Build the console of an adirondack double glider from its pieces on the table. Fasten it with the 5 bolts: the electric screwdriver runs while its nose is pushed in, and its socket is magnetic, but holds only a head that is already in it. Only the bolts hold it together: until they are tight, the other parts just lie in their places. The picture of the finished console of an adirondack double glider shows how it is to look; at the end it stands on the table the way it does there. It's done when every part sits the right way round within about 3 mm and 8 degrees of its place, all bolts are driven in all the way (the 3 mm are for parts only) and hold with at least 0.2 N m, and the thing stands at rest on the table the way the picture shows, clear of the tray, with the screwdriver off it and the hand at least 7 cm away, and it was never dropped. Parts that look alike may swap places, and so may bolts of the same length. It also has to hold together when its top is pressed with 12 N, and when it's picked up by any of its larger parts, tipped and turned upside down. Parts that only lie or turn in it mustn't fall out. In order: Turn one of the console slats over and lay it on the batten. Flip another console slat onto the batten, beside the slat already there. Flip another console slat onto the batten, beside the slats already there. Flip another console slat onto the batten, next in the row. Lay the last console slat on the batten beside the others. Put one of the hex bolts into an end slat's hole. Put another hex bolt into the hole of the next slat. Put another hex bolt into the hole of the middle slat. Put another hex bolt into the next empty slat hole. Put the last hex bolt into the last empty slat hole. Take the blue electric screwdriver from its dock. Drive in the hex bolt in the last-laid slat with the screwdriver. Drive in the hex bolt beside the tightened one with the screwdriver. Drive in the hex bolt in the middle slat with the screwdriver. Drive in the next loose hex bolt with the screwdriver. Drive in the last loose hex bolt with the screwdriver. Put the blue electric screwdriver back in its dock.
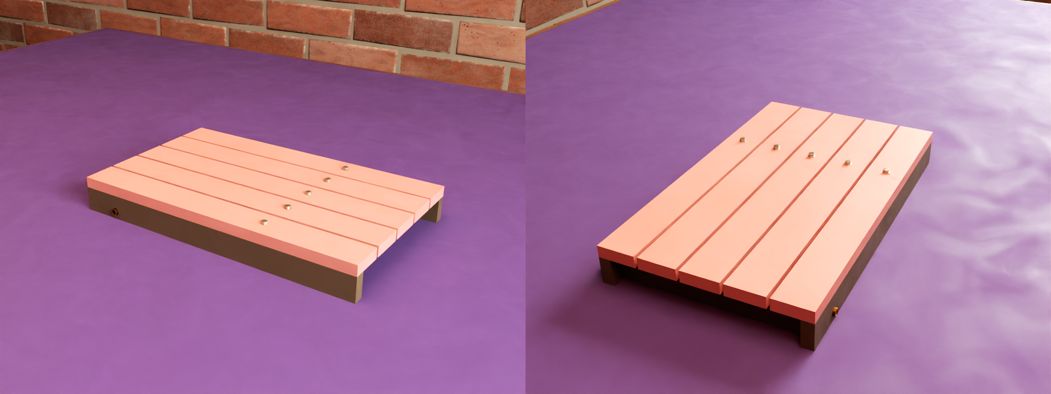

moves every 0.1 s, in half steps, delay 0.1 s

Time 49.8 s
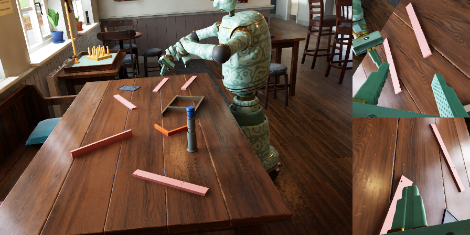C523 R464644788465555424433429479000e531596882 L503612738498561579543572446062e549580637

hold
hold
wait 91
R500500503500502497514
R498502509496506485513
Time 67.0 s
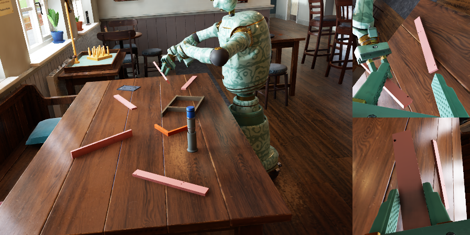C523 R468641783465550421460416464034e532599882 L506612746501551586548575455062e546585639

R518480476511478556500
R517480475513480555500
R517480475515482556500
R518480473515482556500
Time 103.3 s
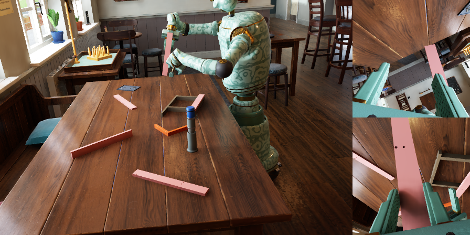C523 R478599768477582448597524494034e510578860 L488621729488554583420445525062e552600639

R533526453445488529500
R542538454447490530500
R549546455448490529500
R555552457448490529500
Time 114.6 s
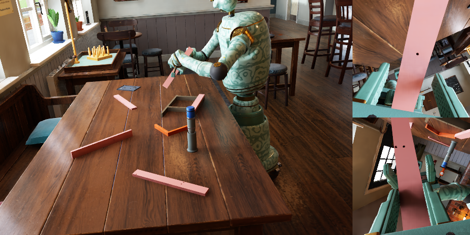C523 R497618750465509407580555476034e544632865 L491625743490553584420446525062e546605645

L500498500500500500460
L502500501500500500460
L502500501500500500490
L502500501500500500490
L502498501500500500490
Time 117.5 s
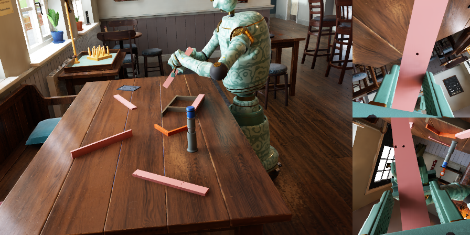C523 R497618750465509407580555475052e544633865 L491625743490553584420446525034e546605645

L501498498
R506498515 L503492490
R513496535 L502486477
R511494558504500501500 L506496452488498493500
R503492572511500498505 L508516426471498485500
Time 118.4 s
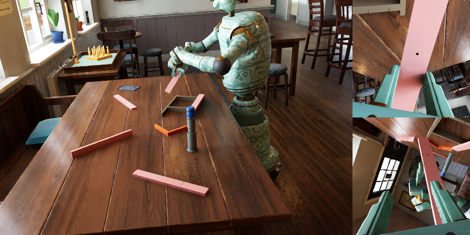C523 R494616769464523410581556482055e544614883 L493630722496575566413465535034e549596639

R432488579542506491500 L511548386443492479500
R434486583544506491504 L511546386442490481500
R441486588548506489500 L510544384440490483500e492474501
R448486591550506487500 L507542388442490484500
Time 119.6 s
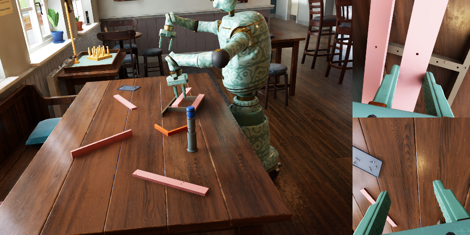C523 R471606829475595483593529521062e533576887 L496649677515599494405516529034e547587638

R509494537520502493500
R504498515
hold
hold
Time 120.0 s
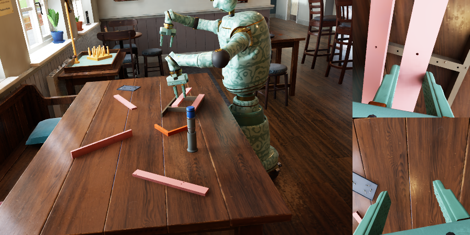C523 R472604838479598498595520524062e533572887 L496649677515599494405516529034e547587638

hold
hold
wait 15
L507500500
L519510504
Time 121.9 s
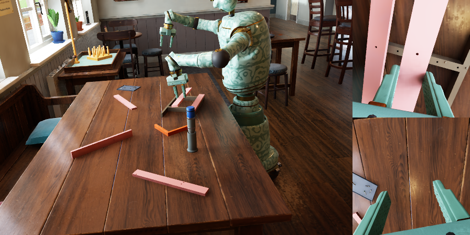C523 R472604838480598499595520524062e533572887 L496649677515599494405516529034e547587638

L533518510
L540524513
L542526511
L533526510
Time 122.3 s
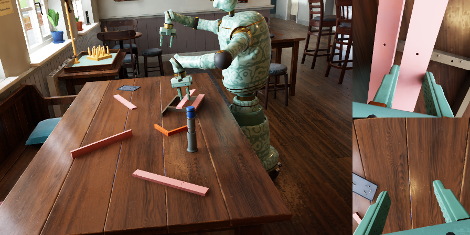C523 R472604838480598499595520524062e533572887 L503653679514599494405515529034e550588637

L521524506
L509520502
L504514501
L502506501
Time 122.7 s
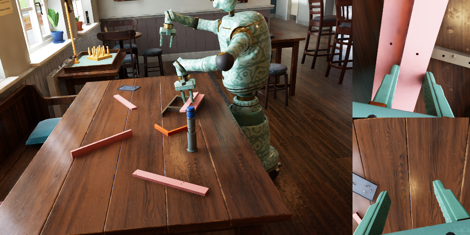C523 R472604838480598499595520524062e533572887 L507658680515599494405516529034e553590636

hold
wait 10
L498500499
L498502499
L500504500
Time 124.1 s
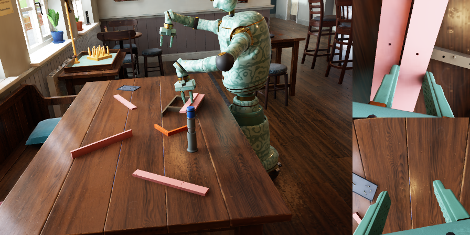C523 R472604838480598499595520524062e533572887 L506659680515599494405516529034e552591636

L500504500
L500504500
hold
L501502498
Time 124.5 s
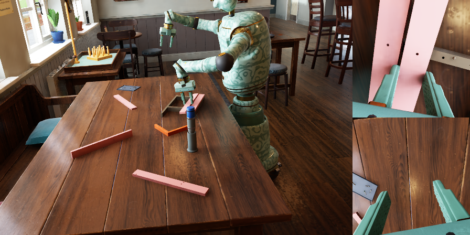C523 R472604838480598499595520524062e533572887 L506660680515599495406516529034e552591636

hold
hold
hold
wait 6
L500500500497500500514
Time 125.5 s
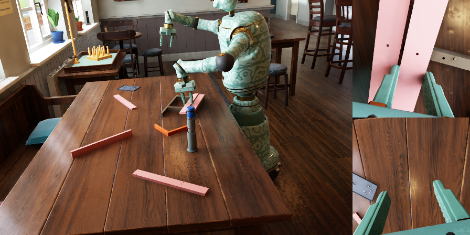C523 R472604838480598499595520524062e533572887 L506660679515599495405515529034e553591636

L500500500497500500503
hold
L502498501500500500500
L502500501500500500510
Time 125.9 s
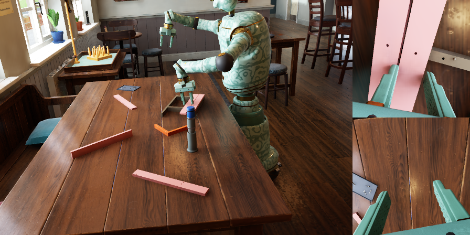C523 R472604838480598499595520524062e533572887 L506660679515599494405516528037e552592637

hold
hold
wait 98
R499506502503502500500 L500492500
R489524504511506498500 L500474500
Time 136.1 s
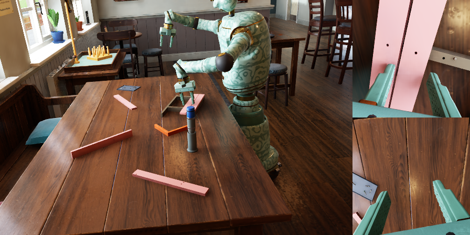C523 R472604838480598499595520524062e533572887 L506660680515599494405516528047e552592637

R477546508522508497500 L497454500500500503500
R463568512535512494500 L488436499501500506500
R455580513540516493500 L480422497501500508500
R452584517542516494500 L467414497502500514500
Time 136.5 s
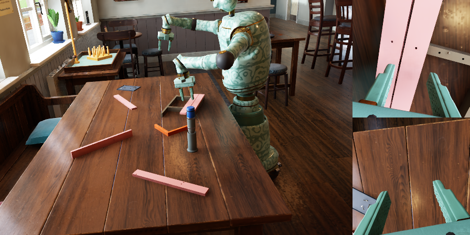C523 R466615840484597518597512520062e524575879 L505650679512599495405513529047e553586635

R454584515544516495500 L460410497502500517500
R455582516545516497500 L458410496501500518500
R455582513545516497500 L456410495503500520500
R456580512544514498500 L456410495503500520500
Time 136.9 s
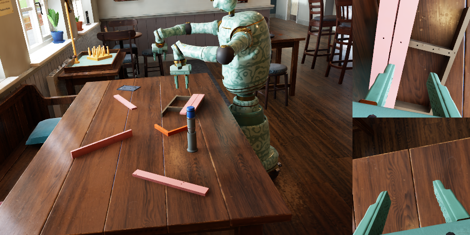C523 R458631843491589545599504512062e515580868 L497633679501600496404502529047e552581635

R460574510541512499500 L458408496503498520500
R468556509533510500500 L460408497501498518500
R478536506522506501500 L461416498501500518500
R490516503 L471434498502500514500
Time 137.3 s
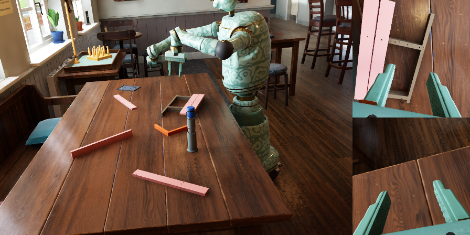C523 R449646845499572569600499502062e507589849 L488614678487599497405488528047e551575635

L483456500501500508500
L493478500499500504500
R500500500500500500500 L497494500
hold
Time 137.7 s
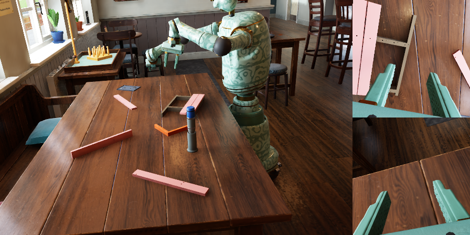C523 R448648846499569572600500501062e506591845 L484604678480598498406481528047e550571636

hold
hold
hold
B502502505
B505505512
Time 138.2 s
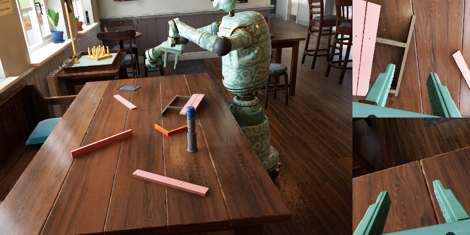C523 R447648845499569572600500502062e505591844 L484604677479598497406481527047e550572636

B508508520
B511512528
B514515535
B516518541
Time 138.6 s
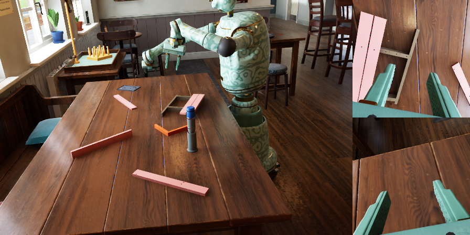C523 R439648830494569572600500508062e499591836 L486604665480598496404481521047e554572630

B518520547
B520521551
B521522553
B521524555
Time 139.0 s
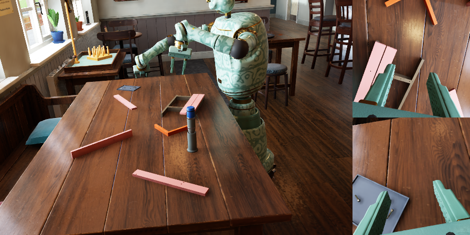C523 R425648797484569570598500522062e484591812 L494604640480598494402481508047e566572615

B521524555
B521523555
B520522552
B519521548
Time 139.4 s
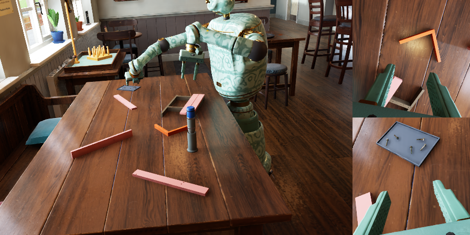C523 R414648757473569567593500537062e470591781 L508604613482598491402481492047e583572600

B517519543
B515516538
B512513531
B509510523
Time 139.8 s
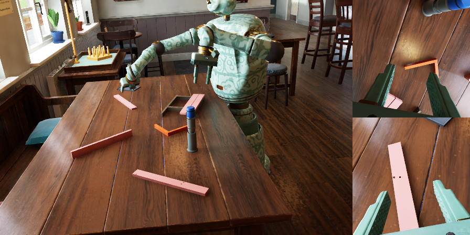C523 R411648725465569563588500548062e463591754 L522604594483598488404481480047e598572590

B506506515
hold
hold
hold
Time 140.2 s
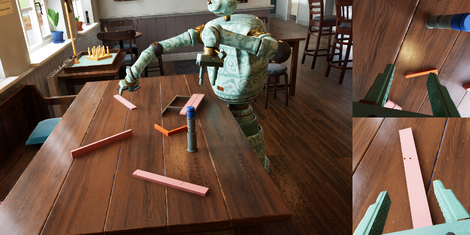C523 R410648716463569562586500551062e461591744 L526604588483598488405481477047e604572586

hold
hold
hold
hold
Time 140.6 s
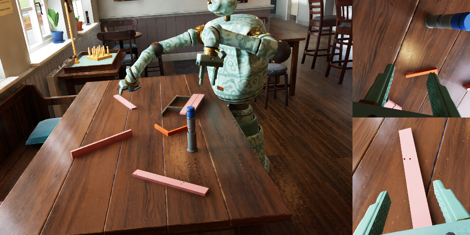C523 R410648716463569562586500551062e461591745 L526604589483598488405481477047e604572586

hold
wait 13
R500502503
R497518508
R495538514
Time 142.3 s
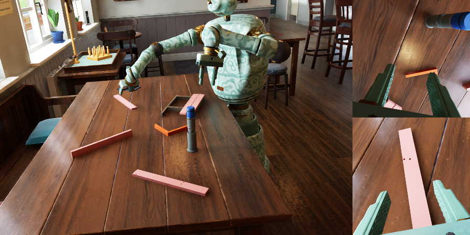C523 R410649716463569562586500551062e461591745 L526604589483598488405481477047e604572586

R491552518
R490558520
R492552517
R497540510
